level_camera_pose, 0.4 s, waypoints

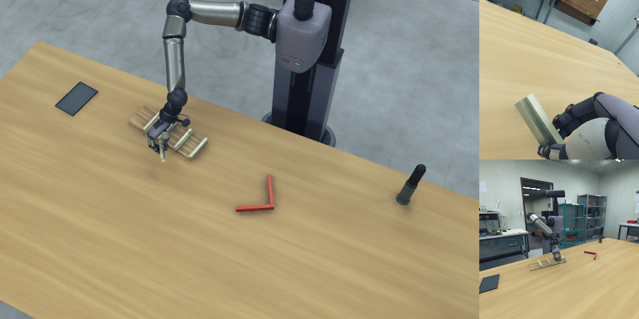R -291 1478 972, 10 94 -32, -93 -3 -38, 10, tips 13 27 105, 18 51 105, 4 49 105, -11 46 102. Base. Camera 1552, -1 85 53, 100 1 0
R427870493510594468407497462010t500500500i500500500m500500500r500500500 B500500500

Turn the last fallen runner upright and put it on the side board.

R416870505497599484401495488000t499512497i499493498m500498499r501498499
